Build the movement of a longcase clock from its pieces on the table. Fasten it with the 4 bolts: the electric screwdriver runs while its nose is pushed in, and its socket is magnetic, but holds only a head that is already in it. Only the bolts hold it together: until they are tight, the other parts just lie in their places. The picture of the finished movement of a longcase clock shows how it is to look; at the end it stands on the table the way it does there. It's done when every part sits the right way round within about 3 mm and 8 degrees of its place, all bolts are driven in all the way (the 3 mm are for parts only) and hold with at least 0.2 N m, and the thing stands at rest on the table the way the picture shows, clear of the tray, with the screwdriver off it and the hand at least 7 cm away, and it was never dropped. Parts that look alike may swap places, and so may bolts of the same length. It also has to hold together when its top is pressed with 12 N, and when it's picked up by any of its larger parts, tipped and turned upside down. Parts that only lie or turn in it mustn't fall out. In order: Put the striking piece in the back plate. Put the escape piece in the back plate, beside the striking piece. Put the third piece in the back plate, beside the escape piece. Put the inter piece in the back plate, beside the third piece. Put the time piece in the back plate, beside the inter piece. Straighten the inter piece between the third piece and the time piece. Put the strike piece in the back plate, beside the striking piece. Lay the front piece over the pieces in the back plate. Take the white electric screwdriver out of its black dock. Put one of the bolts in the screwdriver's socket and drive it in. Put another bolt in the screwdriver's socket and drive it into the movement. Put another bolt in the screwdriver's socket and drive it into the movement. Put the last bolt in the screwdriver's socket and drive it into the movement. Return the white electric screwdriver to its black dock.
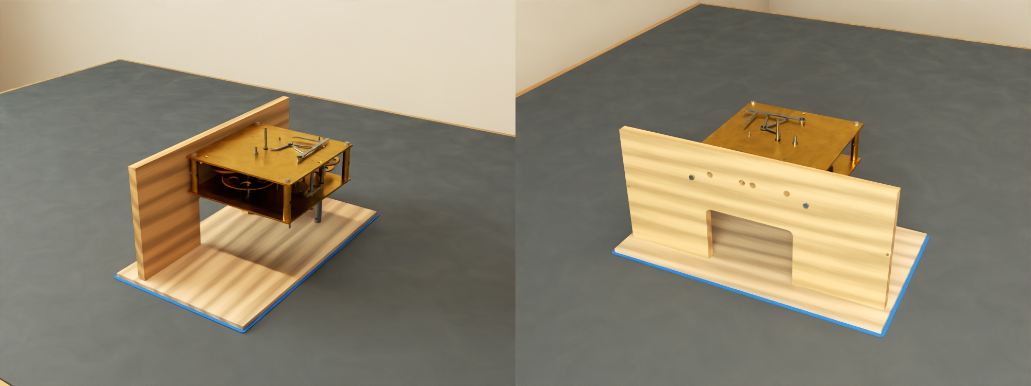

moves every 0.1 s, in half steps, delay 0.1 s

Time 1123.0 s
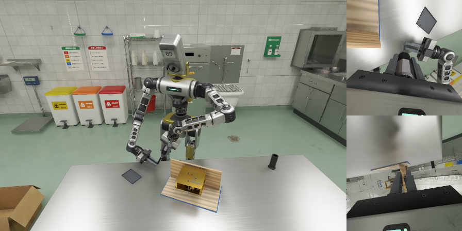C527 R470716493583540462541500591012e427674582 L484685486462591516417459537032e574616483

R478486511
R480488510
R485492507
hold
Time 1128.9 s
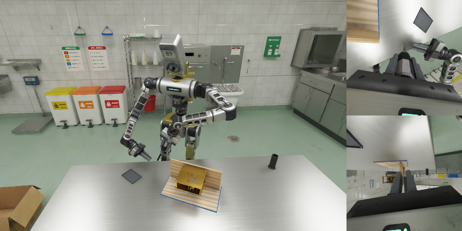C527 R458708498579551465528521594012e417670588 L484675487462591516417459537032e576612483

R443450525467460546500 L507410496499500498500
R439450523470456546500 L518416480498500497500
R439450523471454545500 L530428461499500494500
R439450523473452544500 L542450442497498490500
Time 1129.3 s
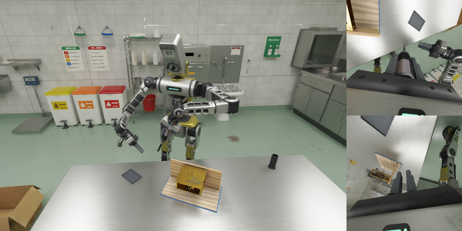C527 R445697503566569471486549586012e405661591 L486656485463592515416460537032e578603484

R441450522478450544500 L549470431496498489500
R441450522479448543500 L555484425494498487500e513484506
R439448523483444541500 L558494425493498485500
R437448527486442539500 L559500424492498486500
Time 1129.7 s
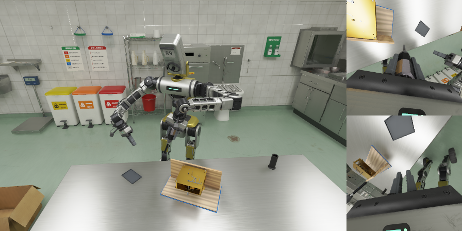C527 R432685508549584479440551562012e396651590 L497648470471595512413469537032e581599485

R438450528488442538500 L560502422493498488500
R438450526489440537500 L560502422494498487500
R438448526494440536500 L559500424493498485500e495492499
R439448527499438533500 L556500426493498485500
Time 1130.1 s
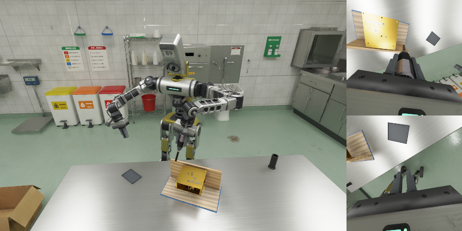C527 R417674514530595487408532522012e390641590 L510649453481598507409479537032e583599486

R441448526501438532500e476444496 L555498425492498486500
R442452524504440530500e473430502 L558498423492498486500
R447456520506446525500e480440502 L558496425493498488500
R462468514506460517500e488458500 L553498433493498488500
